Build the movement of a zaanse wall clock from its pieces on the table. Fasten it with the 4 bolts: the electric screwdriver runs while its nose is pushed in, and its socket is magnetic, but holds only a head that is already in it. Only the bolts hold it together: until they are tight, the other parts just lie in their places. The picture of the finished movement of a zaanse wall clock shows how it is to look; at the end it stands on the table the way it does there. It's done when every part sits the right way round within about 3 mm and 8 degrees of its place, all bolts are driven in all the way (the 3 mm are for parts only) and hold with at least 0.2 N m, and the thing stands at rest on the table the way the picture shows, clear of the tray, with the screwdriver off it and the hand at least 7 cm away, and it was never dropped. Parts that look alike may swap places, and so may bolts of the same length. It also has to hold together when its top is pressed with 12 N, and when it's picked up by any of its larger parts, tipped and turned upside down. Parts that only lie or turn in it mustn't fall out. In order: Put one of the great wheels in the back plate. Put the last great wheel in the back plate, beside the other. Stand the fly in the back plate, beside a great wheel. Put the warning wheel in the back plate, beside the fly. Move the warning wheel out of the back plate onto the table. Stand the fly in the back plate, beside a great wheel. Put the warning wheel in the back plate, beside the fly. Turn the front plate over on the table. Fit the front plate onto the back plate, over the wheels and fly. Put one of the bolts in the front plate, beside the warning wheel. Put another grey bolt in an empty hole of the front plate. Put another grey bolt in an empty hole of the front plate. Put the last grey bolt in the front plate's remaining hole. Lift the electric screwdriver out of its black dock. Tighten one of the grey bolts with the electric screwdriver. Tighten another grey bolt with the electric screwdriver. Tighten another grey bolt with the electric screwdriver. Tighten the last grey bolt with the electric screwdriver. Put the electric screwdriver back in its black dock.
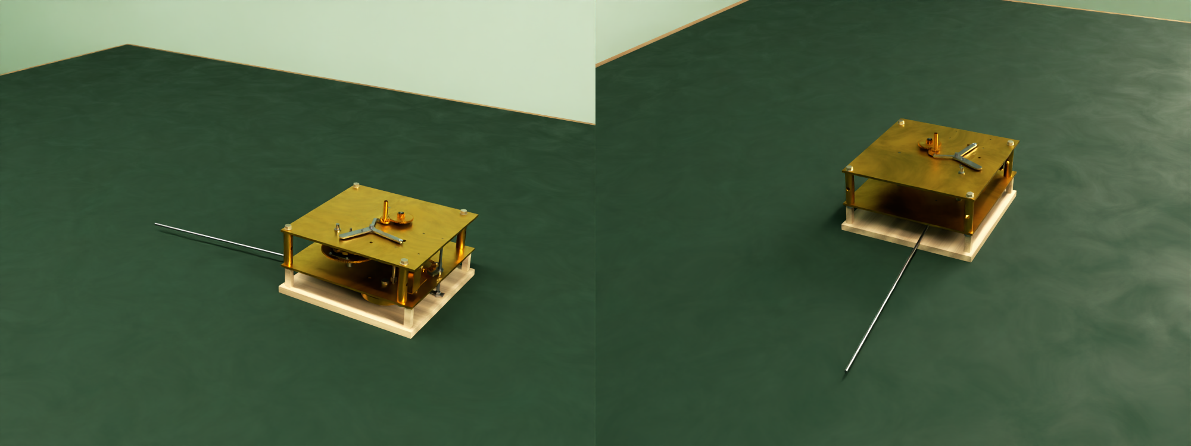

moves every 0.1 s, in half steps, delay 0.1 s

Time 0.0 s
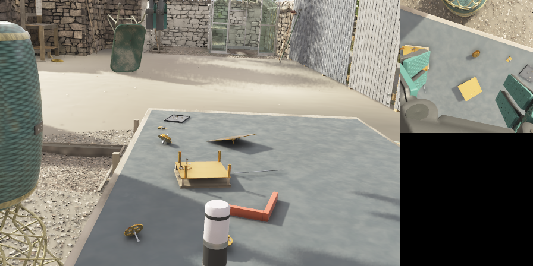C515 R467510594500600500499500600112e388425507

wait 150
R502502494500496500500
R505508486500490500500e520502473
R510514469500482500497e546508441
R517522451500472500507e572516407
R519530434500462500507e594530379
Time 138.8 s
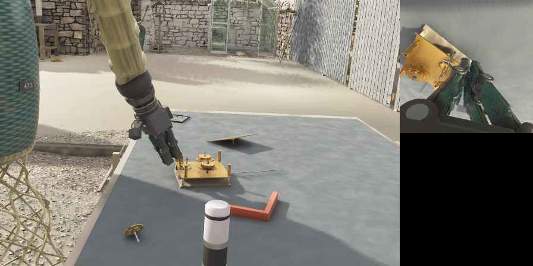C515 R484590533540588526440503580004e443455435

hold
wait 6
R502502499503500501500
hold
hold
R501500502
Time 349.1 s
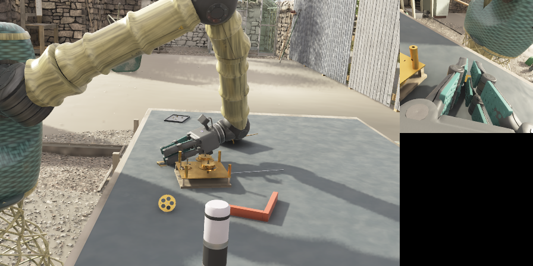C515 R482598558414531459457500590009e506489507

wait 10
R500500500499502502500
R500502500500504503500
hold
hold
hold
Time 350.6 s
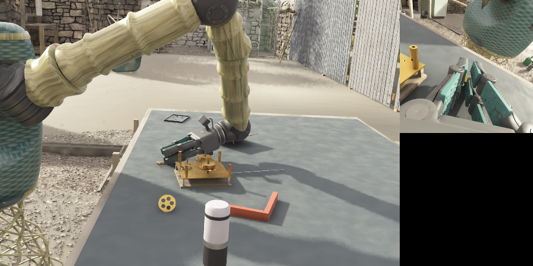C515 R482598558413530460458499591009e506490506

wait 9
R500500500497498500500
R500498500497496500500
hold
hold
hold
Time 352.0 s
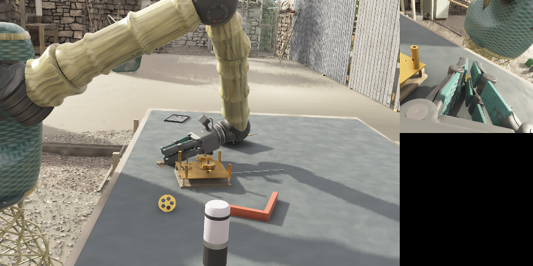C515 R482598558414530459457500590009e506489508

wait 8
R497500500500500500503
R497500500500500500503
R500500500500500500503
R500500500500500500496
hold
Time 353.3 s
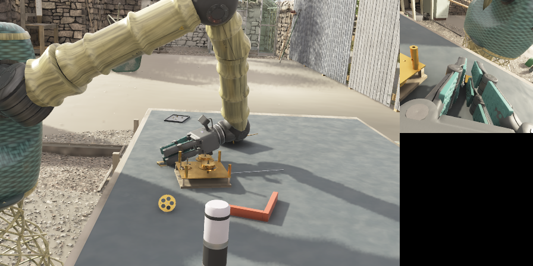C515 R482598558414530459457500590012e506489508

hold
R499498502498500499497
hold
R500500500500500500500
R500500500
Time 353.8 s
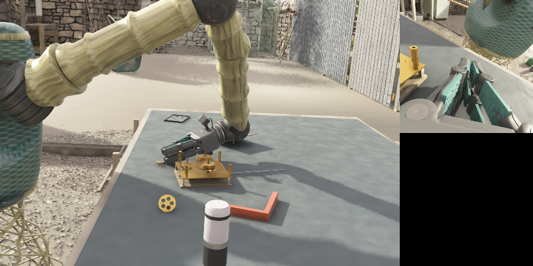C515 R482598558414530458457501590004e506489508

hold
hold
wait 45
R500498500
R500492500
R500484500
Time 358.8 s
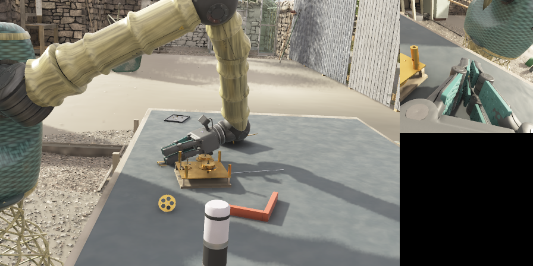C515 R482598558414530458457501590004e506489508

R498472499
R497464500
R499458502e486480483
R499460502
R500470500
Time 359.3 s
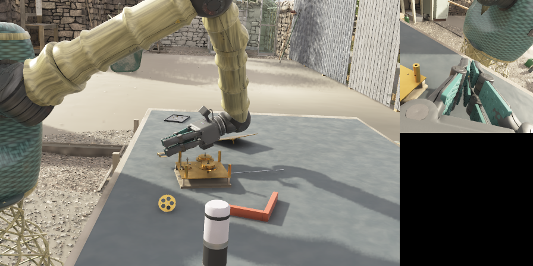C515 R482590558414530459457501590004e503485505

R500480500
R499490502
hold
hold
hold
hold
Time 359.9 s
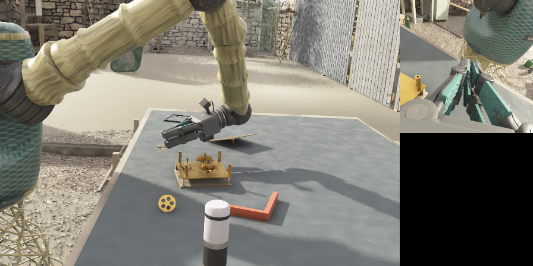C515 R482586558414530458457501590004e501482503

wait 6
R500496500
R500486500
R497476500
R497466500
R499462502e486484485
R502466501
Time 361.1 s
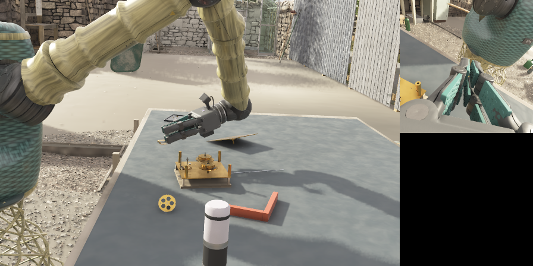C515 R482581558414530459457500590004e499479502

R500474500
R500486500
hold
hold
hold
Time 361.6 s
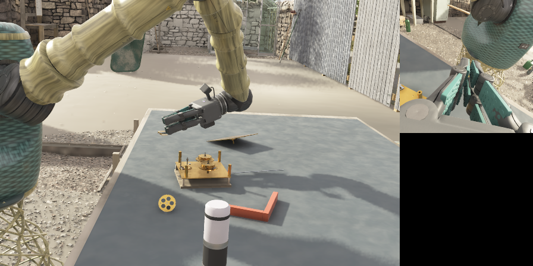C515 R482575558414530458457501590004e497477500

hold
hold
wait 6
R498498499 B500500496
R498498490500502500500 B500500488
R500498476500506500500 B500500478
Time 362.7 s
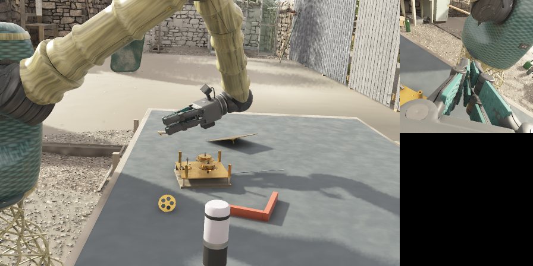C515 R482575557414530459457501590004e497477499

R501500464500508500500 B500500469
R499500463500508500500 B500500461
R497498465500506500500 B500500453
R496498465500506500500 B500500446
R494498465500506500500 B500500439
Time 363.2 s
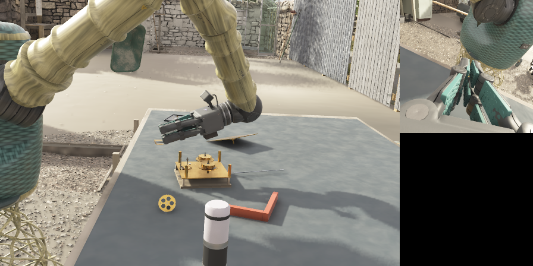C515 R481575527407529479478500598004e481477462

R492500470500506500500 B500500433
R492500473500506500500 B500500428
R490498478500504500500 B500500425
R491498484498502499500 B500500422
R493498489498502499500 B500500420
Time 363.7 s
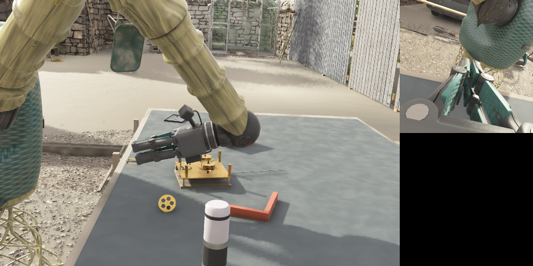C515 R468575487405529507507500600004e453477428

R494498492500502500500 B500500420
Re498496502 B500500421
B500500423
R502500506 B500500426
R506500508500498500500 B500500430
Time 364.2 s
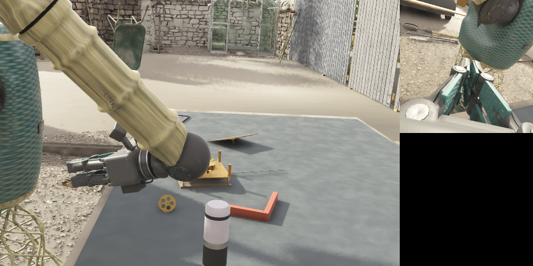C515 R443575450412530537538500592004e410476399

R510498512500496500500 B500500434
R513498515500494500500 B500500441
R519500517498494500500 B500500448
R524500518498494500500 B500500455
R525500519500494500500 B500500463
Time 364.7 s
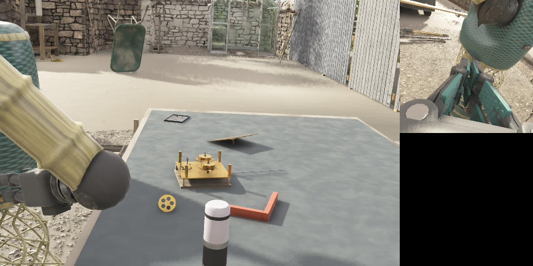C515 R420575431421530554556501583004e378476389

R528498519500494500500e530506504 B500500472
R531498520500494500500 B500500481
R534500521500492500500 B500500491
R533500523500492500500e543502509
R528500522500494500500
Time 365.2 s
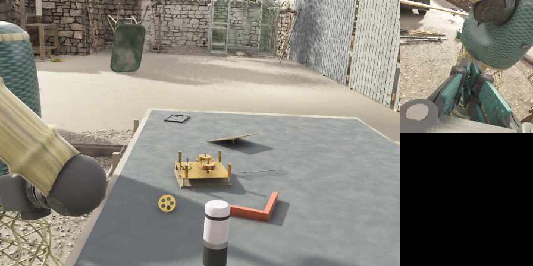C515 R416575428423530556559501581004e373476388

R517500513
R509498508500498500500
Re501506497
R501500502
R500500500
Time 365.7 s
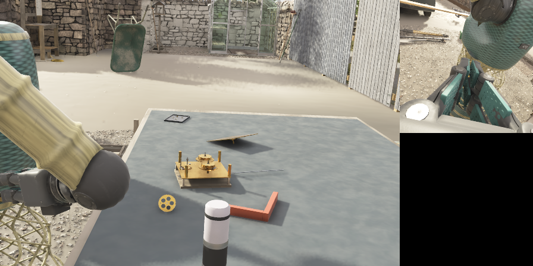C515 R421575432420529553555501583004e379477389

hold
hold
hold
hold
hold
hold
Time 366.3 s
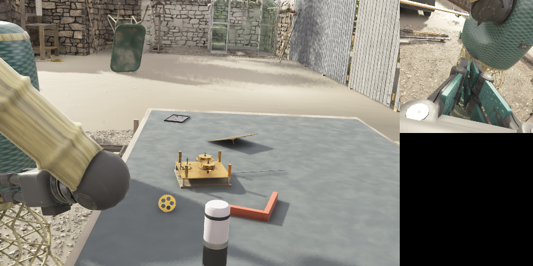C515 R421575432420529553556501583004e379477389

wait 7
R504498507501500497500
R509498516501500491500
R519500532503498482500
R531500549504496473500
R540498565506494466500e499496503
R549496578507492458500
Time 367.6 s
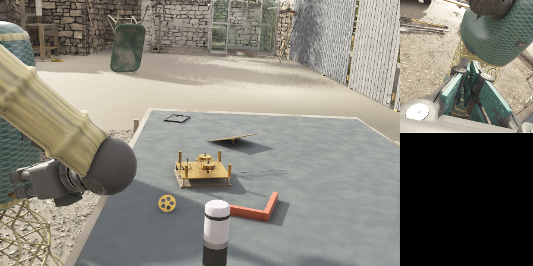C515 R427575440425540552553490584004e379476390

R553498584508492453500
R554498585508492453500e503492508
R554498585506490454500
R556496585503488453500
R555496589503486453500e516484518
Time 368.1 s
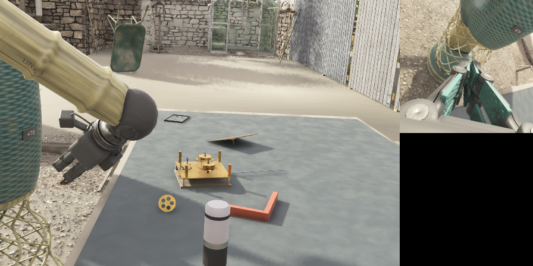C515 R441575463442566548534466588004e382472394

R555496589503484453500
R556498585501484453500
R557496584499484454500
R557494584499482454500e528476539
R557496584498480454500
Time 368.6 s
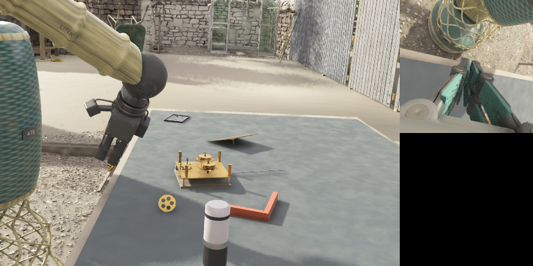C515 R455574484465584541505457590004e389467402

R557498584496480455500
R556496587494480456500e534462565
R556496585492480456500
R559498582490478457500
R559498582488478458500e530452597
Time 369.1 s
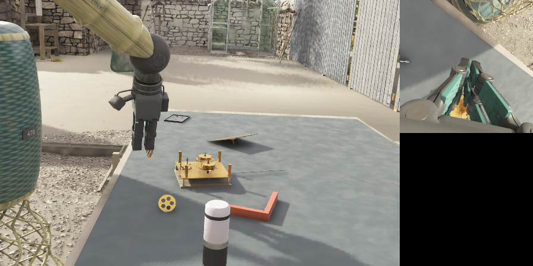C515 R471574507494595532470468590004e399457419

R557498584486478458500
R552502582487478460500
R548508575486480465500
R541514560488484470500
R530520545491488478500
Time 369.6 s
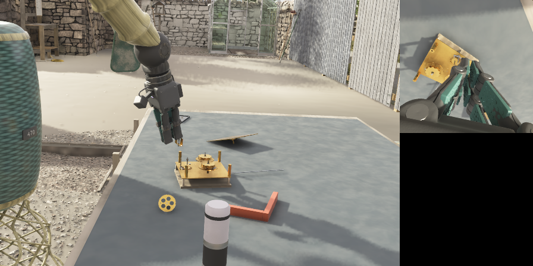C515 R486574529523595522445494583004e407444451

R518520528493492485500
R508518512
R503512503499500496500
hold
hold
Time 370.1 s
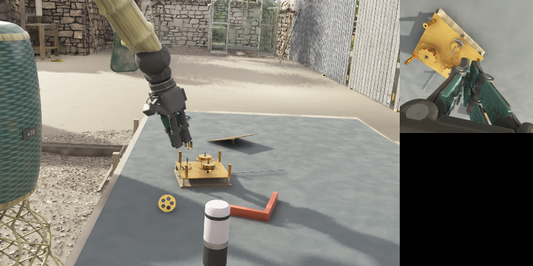C515 R490580536532593518440505580004e409440471

hold
hold
hold
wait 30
R497500497
R490502495
